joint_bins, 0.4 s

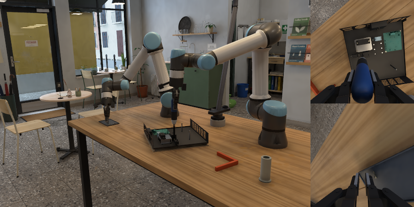R joints -43 14 127 140 65 -5, 544 -545 46, 27 34 -90, -56 -71 -43, 13. L joints 28 3 105 112 89 -9, 444 57 230, 6 -4 -100, -61 -79 0, 32. Camera 1423 1109 567, -61 -76 -22, -78 63 -3

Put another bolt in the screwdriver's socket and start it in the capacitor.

128 128 128 128 128 128 39 128 129 129 130 128 128 0
